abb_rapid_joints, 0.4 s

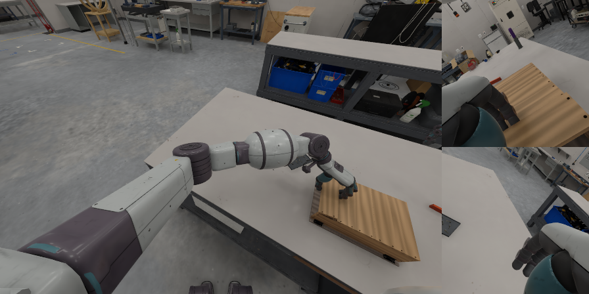R joints -7 71 46 83 92 -74 -37, 508 -808 295, 0 1 -100, 96 27 1, 73, tips 21 11 153, 30 105 155, 5 105 155. L joints 78 -10 -85 72 94 -54 -50, 439 -471 99, -13 -19 -97, 48 85 -23, 56, tips 21 -19 153, 30 -95 154, 5 -96 154. Torso joints 501. Base. Head 0 50. Camera 179 0 705, 64 0 -77, 0 -100 0
T_ROB_R: MoveAbsJ [-6.8,70.6,45.7,82.9,92.2,-74.3,-37.0], vmax, fine, tool0;
T_ROB_R: g_MoveTo 72.9;
T_ROB_R: Set_thumb [21.0,11.4,153.4];
T_ROB_R: Set_index [30.0,104.6,154.8];
T_ROB_R: Set_middle [5.4,104.6,154.9];
T_ROB_L: MoveAbsJ [78.2,-10.5,-85.1,72.3,93.9,-53.7,-50.1], vmax, fine, tool0;
T_ROB_L: g_MoveTo 56.3;
T_ROB_L: Set_thumb [20.9,-18.8,153.4];
T_ROB_L: Set_index [29.8,-95.1,154.4];
T_ROB_L: Set_middle [5.1,-95.9,153.9];
Set_torso [501.0];
Set_base [0.0,0.0,0.0];
Set_head [0.0,50.1];

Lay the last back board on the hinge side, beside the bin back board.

T_ROB_R: Set_thumb [20.9,11.4,153.4];
T_ROB_R: Set_index [29.9,104.6,154.8];
T_ROB_R: Set_middle [5.5,104.0,154.9];
T_ROB_L: MoveAbsJ [78.3,-10.8,-85.0,72.2,93.9,-53.8,-49.9], vmax, fine, tool0;
T_ROB_L: g_MoveTo 41.5;
T_ROB_L: Set_thumb [22.1,-36.7,151.3];
T_ROB_L: Set_index [29.9,-84.2,153.5];
T_ROB_L: Set_middle [5.2,-90.8,152.9];
Set_base [-0.1,0.0,0.0];
